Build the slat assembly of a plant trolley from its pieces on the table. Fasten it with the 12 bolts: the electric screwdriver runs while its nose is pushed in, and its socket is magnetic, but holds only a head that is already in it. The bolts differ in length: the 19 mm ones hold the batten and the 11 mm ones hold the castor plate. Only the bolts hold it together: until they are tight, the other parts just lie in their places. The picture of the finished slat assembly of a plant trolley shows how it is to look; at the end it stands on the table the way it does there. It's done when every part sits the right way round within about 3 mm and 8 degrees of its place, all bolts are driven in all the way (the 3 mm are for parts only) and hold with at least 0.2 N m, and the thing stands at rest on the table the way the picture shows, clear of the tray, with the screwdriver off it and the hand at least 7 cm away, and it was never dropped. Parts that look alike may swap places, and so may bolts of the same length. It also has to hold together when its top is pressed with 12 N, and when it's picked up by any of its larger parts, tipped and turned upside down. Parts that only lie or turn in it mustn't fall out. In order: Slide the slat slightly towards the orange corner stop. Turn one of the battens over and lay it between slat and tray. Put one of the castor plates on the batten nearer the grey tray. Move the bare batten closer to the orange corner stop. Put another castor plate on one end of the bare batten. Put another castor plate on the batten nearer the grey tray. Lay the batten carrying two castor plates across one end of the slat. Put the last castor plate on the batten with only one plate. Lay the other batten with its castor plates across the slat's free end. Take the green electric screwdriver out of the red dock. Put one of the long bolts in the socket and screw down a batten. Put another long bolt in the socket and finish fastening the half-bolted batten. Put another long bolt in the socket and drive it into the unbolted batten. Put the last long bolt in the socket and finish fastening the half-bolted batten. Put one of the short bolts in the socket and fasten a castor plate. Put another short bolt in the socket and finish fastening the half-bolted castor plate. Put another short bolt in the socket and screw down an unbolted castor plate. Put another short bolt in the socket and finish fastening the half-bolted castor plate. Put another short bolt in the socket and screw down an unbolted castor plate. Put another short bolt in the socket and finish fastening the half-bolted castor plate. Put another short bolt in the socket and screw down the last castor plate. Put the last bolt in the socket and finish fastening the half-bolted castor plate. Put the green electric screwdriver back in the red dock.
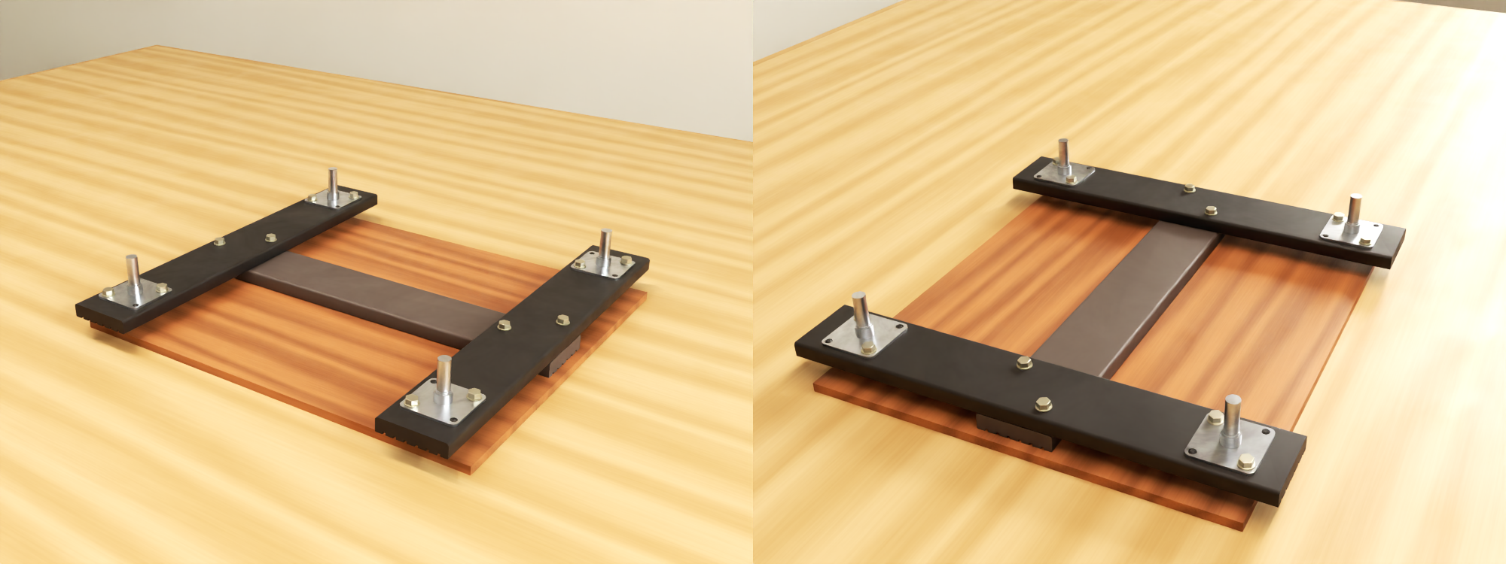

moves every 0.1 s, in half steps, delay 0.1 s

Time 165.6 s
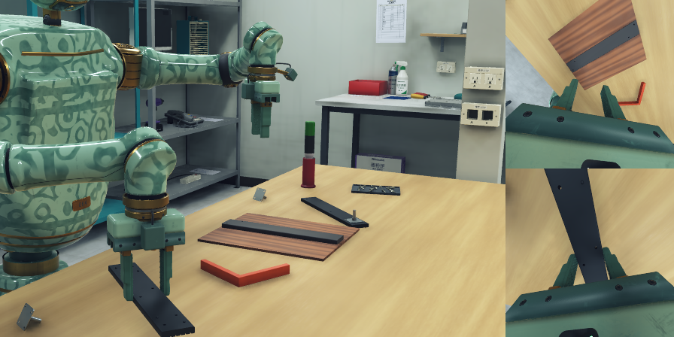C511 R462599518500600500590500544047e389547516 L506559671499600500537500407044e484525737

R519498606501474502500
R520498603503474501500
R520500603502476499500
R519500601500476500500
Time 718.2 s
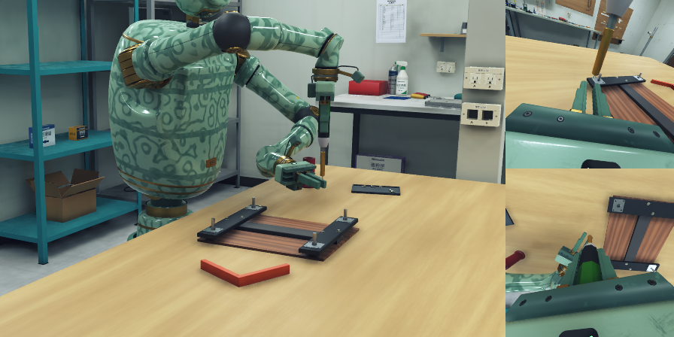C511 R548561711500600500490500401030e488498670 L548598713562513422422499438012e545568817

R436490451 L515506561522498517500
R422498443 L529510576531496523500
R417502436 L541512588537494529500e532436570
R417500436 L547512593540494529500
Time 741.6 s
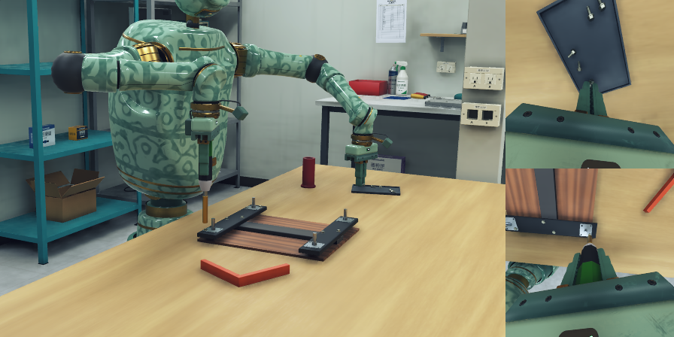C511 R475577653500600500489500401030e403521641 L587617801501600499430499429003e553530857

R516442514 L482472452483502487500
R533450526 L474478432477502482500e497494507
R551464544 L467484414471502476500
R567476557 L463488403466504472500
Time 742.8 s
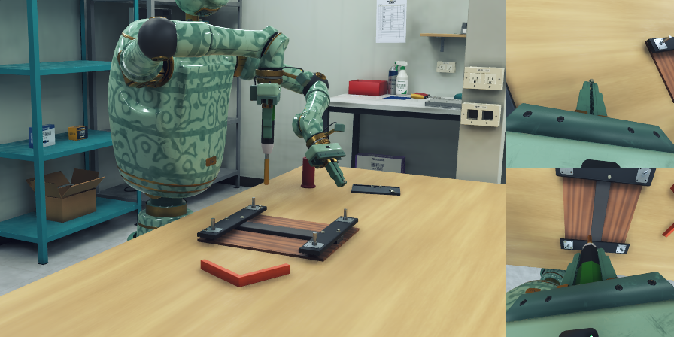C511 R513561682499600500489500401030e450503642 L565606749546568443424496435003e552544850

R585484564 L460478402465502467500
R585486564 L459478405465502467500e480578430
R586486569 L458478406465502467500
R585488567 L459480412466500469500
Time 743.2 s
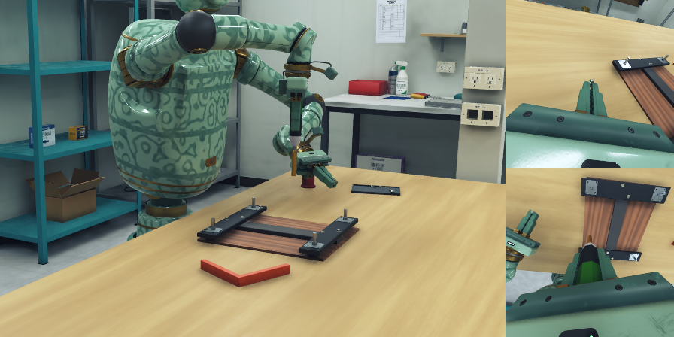C511 R531558696499600500489500401030e470499653 L557602729557541428422497437003e549560836

R584486565501500497500 L462480420470500471500
R575492559 L467486436478500476500
R562500550 L480492456485500484500
R543510534 L490496476492500491500
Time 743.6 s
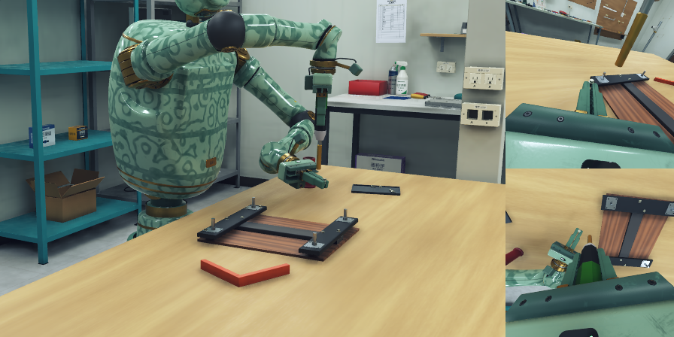C511 R547557709499600500489500401030e486498667 L550598713561516423422499438003e542572823

R523516518
R510518505 L496498498
R503514501
R500508500
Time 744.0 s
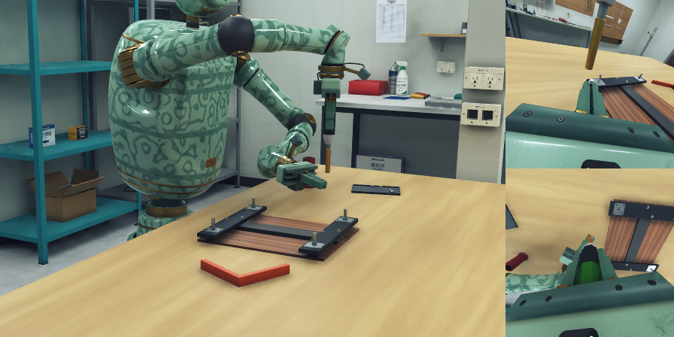C511 R552560712500600500489500401030e491501673 L549598711562513422422500438003e541574820

hold
hold
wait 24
R496498500
R485502498
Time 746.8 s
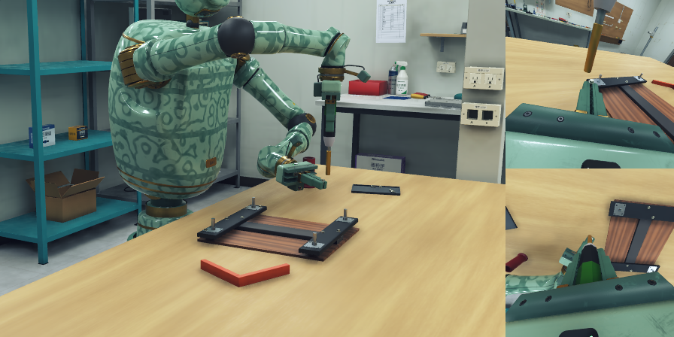C511 R552561712500600500489500401030e491502673 L549598711562513422422500438003e541574819

R478506495
R483508496
R494508499
R500506500
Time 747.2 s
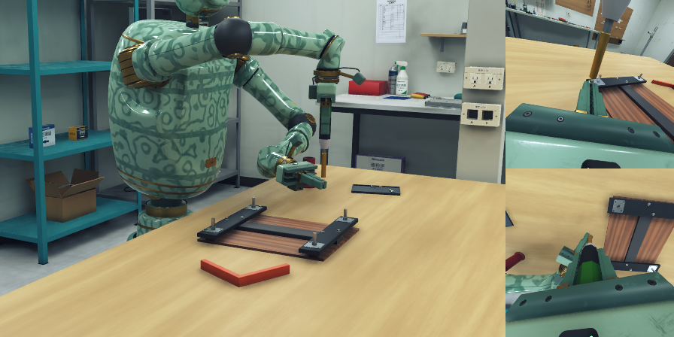C511 R549563711500600500489500401030e489502670 L549598711562513422422500438003e541574819

R500504500
R497502499 L498498501
R498504501
R498506501
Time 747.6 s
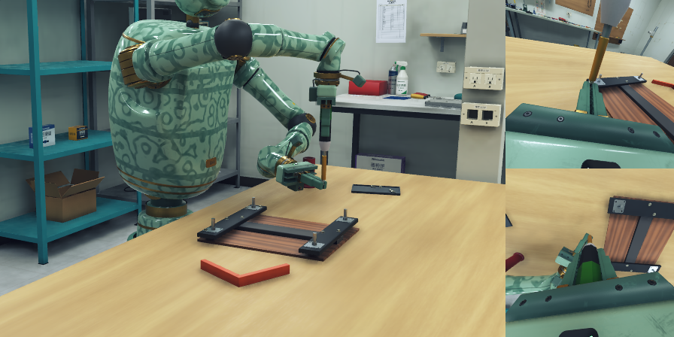C511 R549564711500600500489500401030e490503670 L549598711562513422422500438003e541574819

R498508501
R498510501
R498512501
R498512501
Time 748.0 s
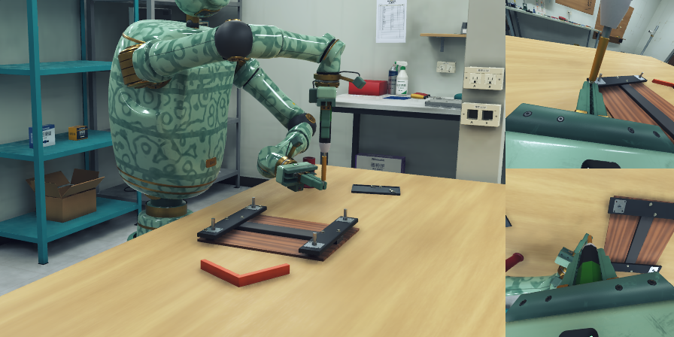C511 R549565711500600500489500401030e490503670 L549599712562514423422500438003e541574820

hold
L498492501496500498500
L498494501
hold
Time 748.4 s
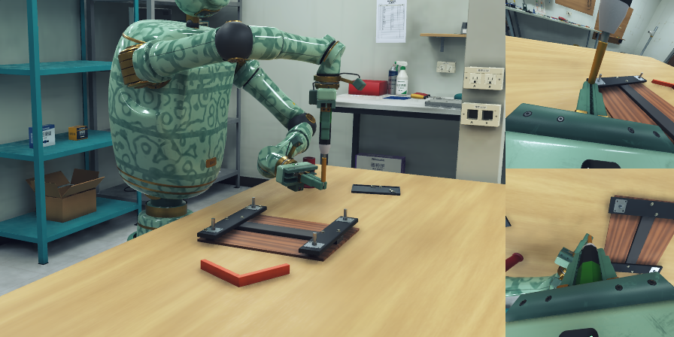C511 R549566712500600500489500401030e490504670 L549598711562513422422500438003e541574820

hold
hold
hold
R498500501
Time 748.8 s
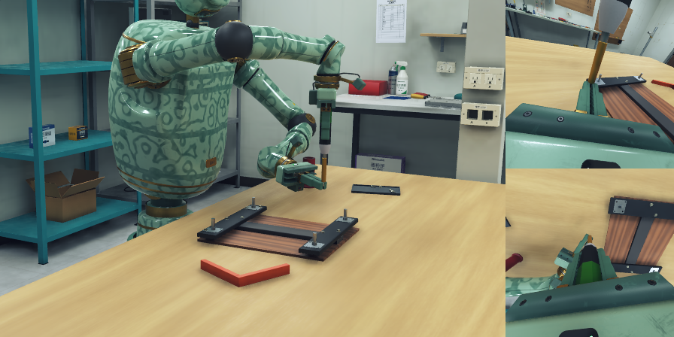C511 R549566711500600500489500401030e490504670 L549598711562513422422500438003e541574820

R498496501
R498492501
R497494502
R497496502
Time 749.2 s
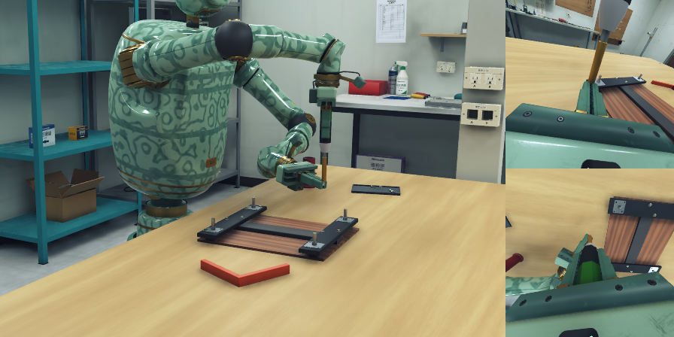C511 R549565711500600500489500401030e490503670 L549598711562512422422500438003e541574820

hold
hold
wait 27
L500500500500500500515
L500500500500500500513
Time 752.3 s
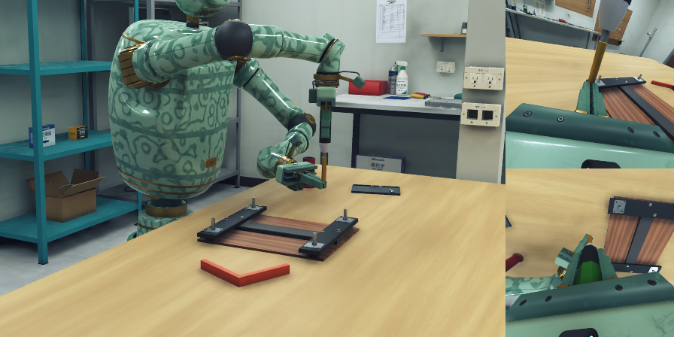C511 R549565711500600500489500401030e490503670 L549598711562512422422500438003e540574820

hold
hold
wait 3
R499494498
R499492498
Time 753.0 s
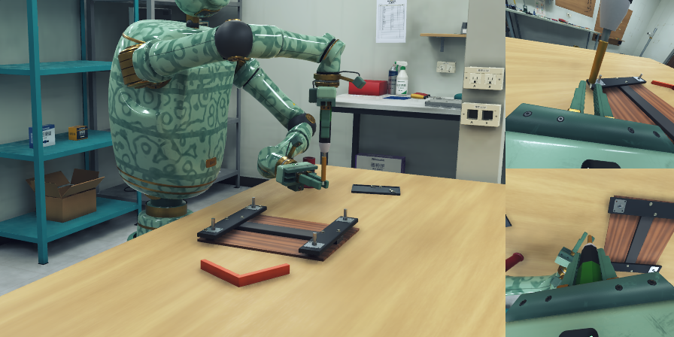C511 R549565712500600500489500401030e490503670 L549598711562512422422500438016e541574820

R498486501
R498478501 L496500505500500500496
R491472496 L492498510501500502500
R482470486 L489498516499498506500e502498511
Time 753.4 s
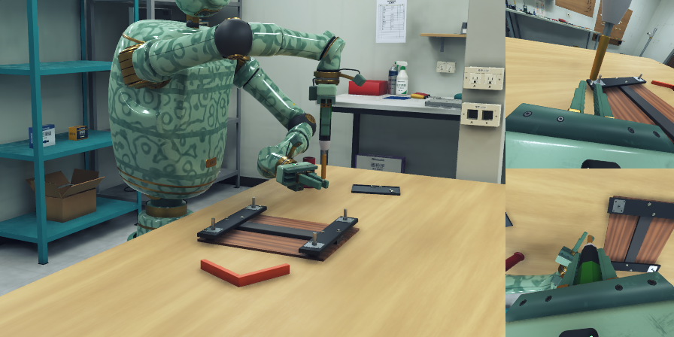C511 R549563711500600500489500401030e490502670 L549598712562512422422500438012e540574820

R466476472 L494498525493496516500
R450484458 L502500534486492530500
R434492444 L513504544478486552500
R424498435 L525506548472478567500
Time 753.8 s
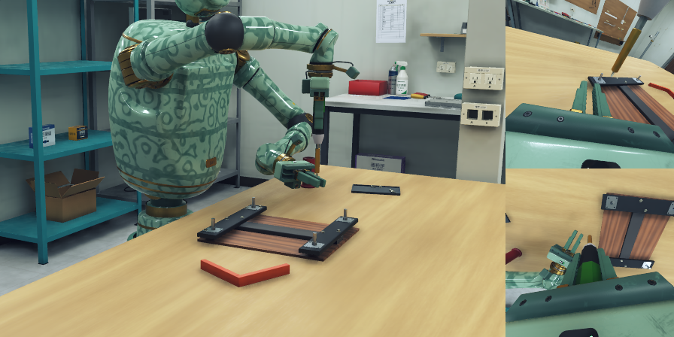C511 R543559706500600500489500401030e483499664 L548598716562516423424487436012e540575824

R418502429 L532508551466472578500
R417504432 L535508551465468579500
R416504430 L537508555463464580500e485506547
R419502428 L539508554464458577500
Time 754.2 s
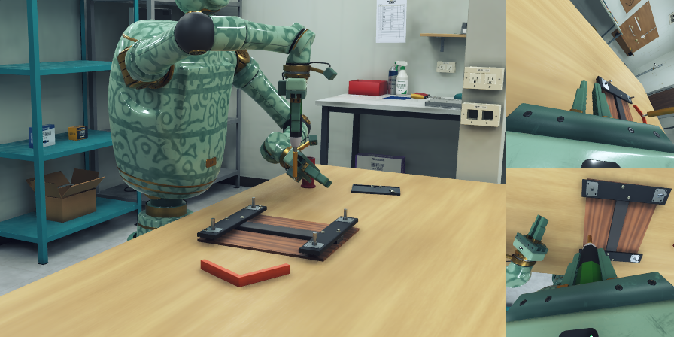C511 R527559692501600500489500401030e467500651 L554600727563533430457439433012e537577836

R419502428 L537508552465454576500
R416502430 L536508553467450575500
R414500431 L534508554466446571500
R415500433 L534508554467442568500e482508516
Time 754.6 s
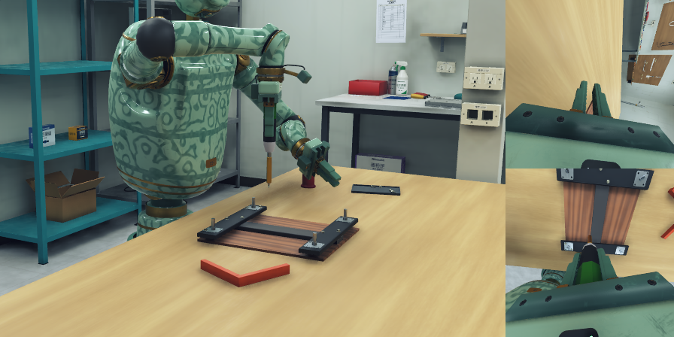C511 R510560678501600500489500401030e447503641 L562601737560551439519416449012e533579843

R418500433 L534508554469440567500
R420500432 L534506554471436563500
R428506439 L532508555472432560500
R441516447 L533506557473428559500
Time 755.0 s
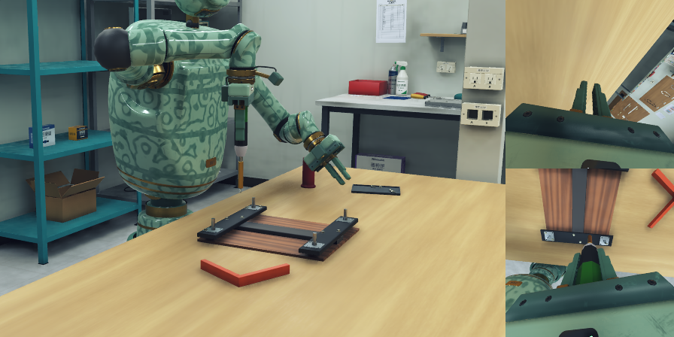C511 R493560664501600500489500401030e425509638 L569603749555567450572432488012e529580846

R458528463 L535504556476426555500
R475538478 L534504554478424552500
R486544492 L534506554480420548500
R494546499 L534506554481418545500
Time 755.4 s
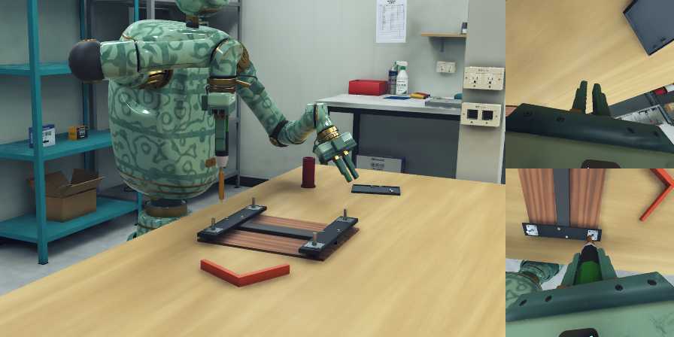C511 R484566655500600500489500401030e413516639 L576604760547581464586468541012e526584844

R498544501 L534506554483414541500
R500538500 L534504554486412537500
R498528501 L534504554488410534500
R498518501 L535504551491410531500
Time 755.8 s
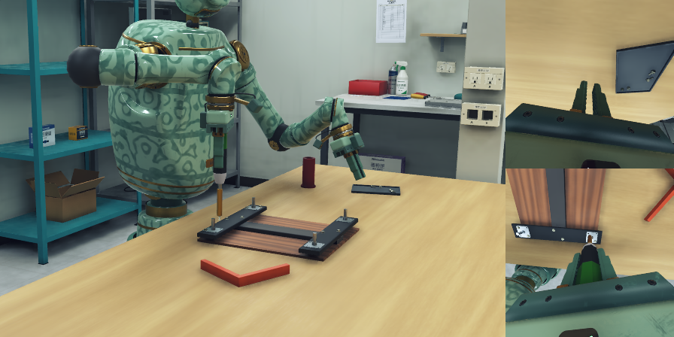C511 R483575655500600500489500401030e412518639 L583605770539589477558496582012e525586837

R498510501 L533504552494408528500
L532504555496406524500
L532502555499406517500
L533500557502404515500
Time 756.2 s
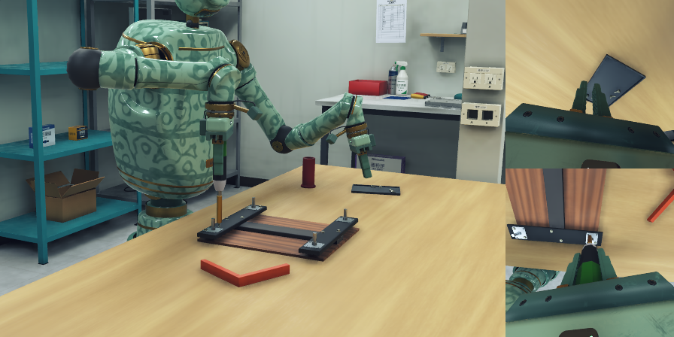C511 R483579655500600500489500401030e412519639 L591607782526596494487509599012e527586828

L533500557505404511500
L534500554507404507500e521480451
L532504551509410504500
L529508546512418500500e520478457
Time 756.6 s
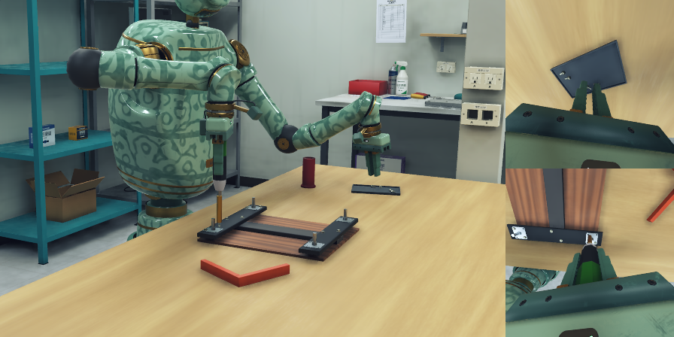C511 R483579655500600500489500401030e412519639 L598608794514599510426503567012e530583818

L521514537511436498500e512484462
L513520525508456497500e507490477
L508520516506476498500
L504516507e498502497
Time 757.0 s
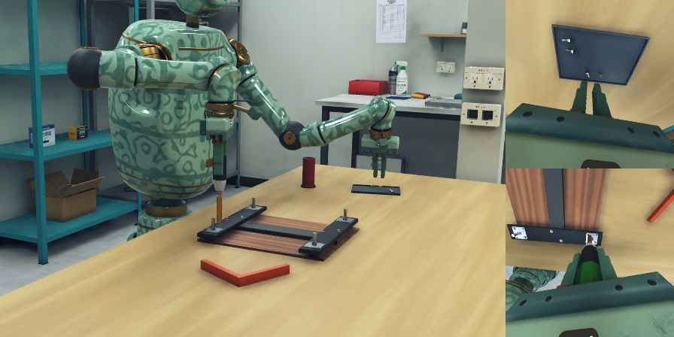C511 R483579655500600500489500401030e412519639 L602611802505598521403499526012e533580811

L501510502
hold
hold
hold
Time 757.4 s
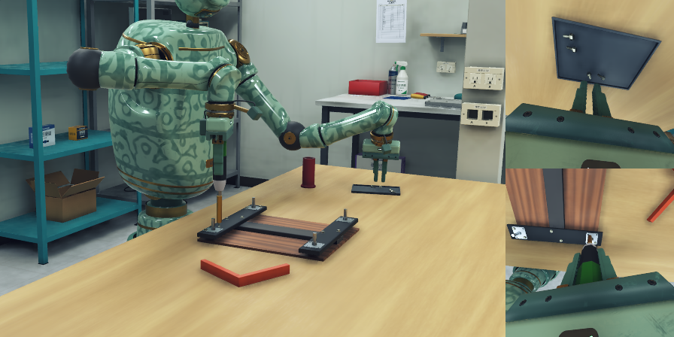C511 R483579655500600500489500401030e412519639 L602614802504597522403499522012e533580810

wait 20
R499498503
R502500506
R505502508
R504502507
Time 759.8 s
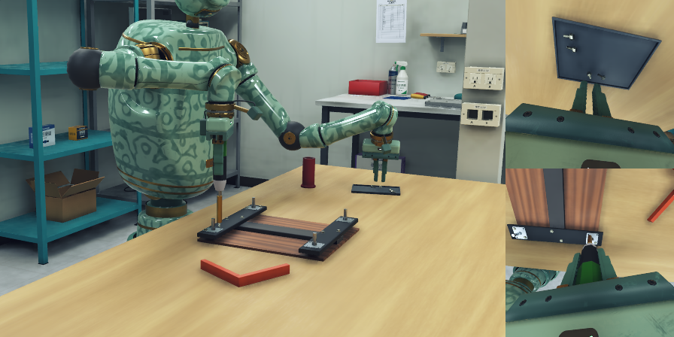C511 R483579656500600500489500401030e413519639 L603614802505597522403499523012e533580811

R502502503
R499502503
R498502501
R498502501
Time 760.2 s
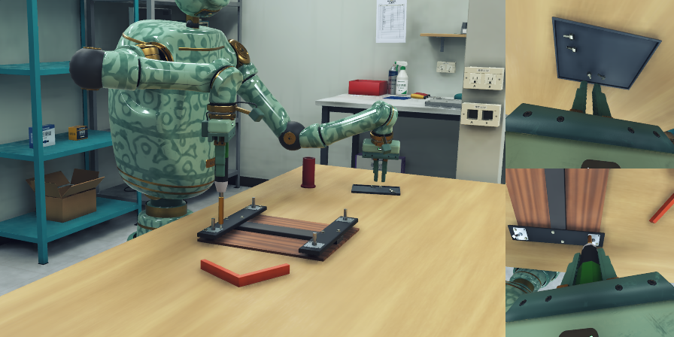C511 R484580656500600500489500401030e414519639 L603614802505597522403499523012e533580811

R498502501
R498502501
R498502501
R500502500
